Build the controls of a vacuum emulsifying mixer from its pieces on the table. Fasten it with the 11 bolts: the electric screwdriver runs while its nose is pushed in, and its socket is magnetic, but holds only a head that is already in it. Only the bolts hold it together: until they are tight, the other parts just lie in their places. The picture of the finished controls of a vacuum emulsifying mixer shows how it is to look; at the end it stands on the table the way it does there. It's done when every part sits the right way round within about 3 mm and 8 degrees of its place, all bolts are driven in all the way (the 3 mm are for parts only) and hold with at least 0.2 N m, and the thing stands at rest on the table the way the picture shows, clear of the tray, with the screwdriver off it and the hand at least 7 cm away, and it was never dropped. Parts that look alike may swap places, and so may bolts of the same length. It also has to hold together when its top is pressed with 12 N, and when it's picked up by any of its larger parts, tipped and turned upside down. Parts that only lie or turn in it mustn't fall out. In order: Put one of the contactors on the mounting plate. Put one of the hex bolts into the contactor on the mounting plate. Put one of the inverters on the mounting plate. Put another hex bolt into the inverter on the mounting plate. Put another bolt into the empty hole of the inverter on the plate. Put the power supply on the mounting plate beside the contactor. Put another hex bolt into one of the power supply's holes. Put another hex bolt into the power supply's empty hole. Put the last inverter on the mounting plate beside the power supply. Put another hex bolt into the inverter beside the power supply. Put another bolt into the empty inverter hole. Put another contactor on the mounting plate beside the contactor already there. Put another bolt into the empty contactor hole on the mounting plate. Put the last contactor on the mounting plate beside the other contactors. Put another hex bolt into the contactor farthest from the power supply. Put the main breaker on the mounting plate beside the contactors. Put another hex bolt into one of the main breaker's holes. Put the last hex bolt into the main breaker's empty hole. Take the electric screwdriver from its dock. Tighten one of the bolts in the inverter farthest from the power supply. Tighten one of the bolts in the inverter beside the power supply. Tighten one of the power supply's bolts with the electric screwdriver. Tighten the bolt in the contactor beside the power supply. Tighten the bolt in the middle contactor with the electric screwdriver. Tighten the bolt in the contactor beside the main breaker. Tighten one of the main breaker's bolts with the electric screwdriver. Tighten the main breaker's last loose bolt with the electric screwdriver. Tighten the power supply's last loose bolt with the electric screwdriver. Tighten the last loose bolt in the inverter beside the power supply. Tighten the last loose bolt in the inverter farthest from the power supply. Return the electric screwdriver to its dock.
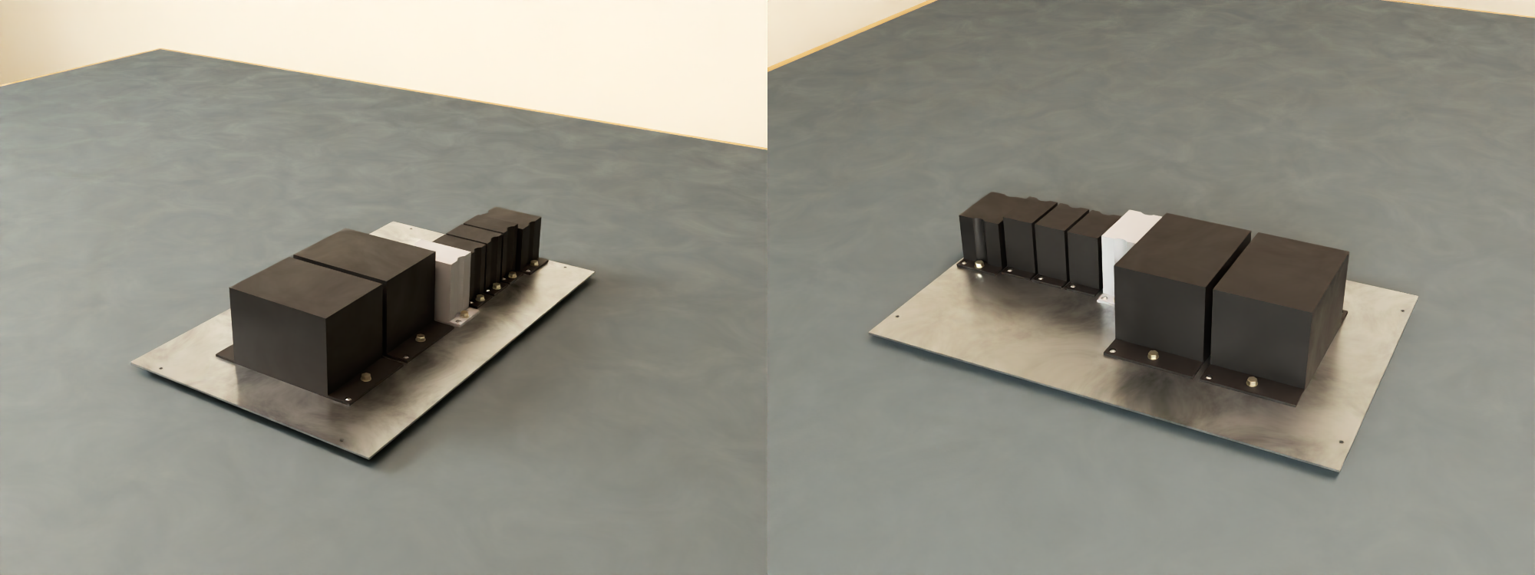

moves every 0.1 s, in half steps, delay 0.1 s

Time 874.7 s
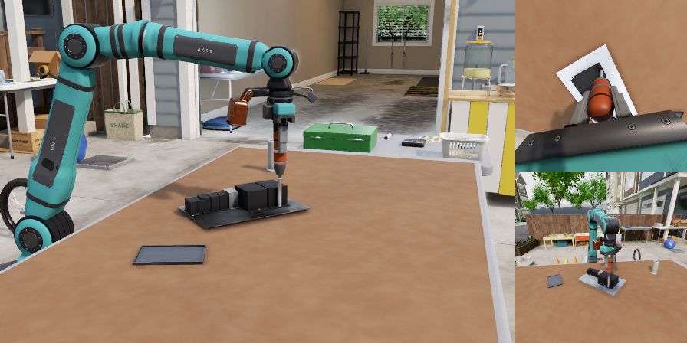C514 R514578609500600500526500403035

hold
hold
hold
hold
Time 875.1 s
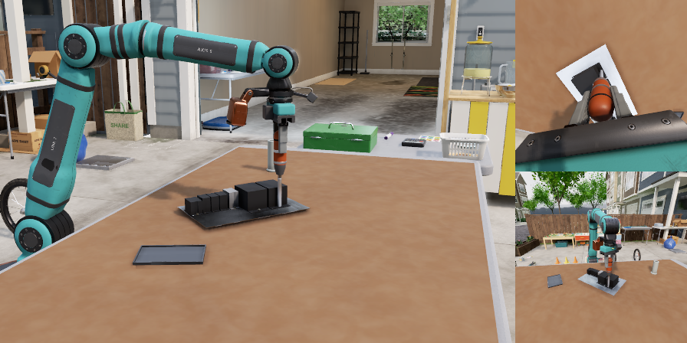C514 R514578609500600500526500403035

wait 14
R498496501
R500480500
R501466497
R504454489
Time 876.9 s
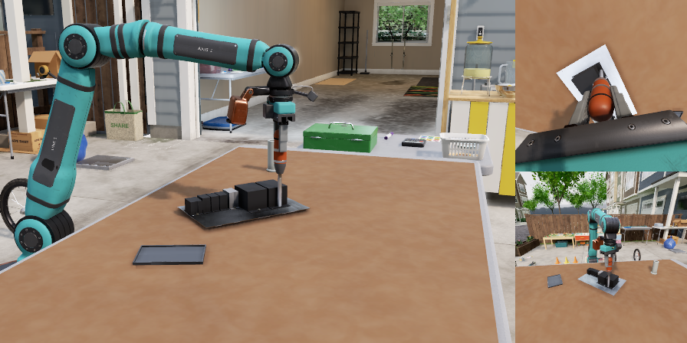C514 R514576609499600500526500403035

R508444483
R511440480
R512434493
R512426517499496498500
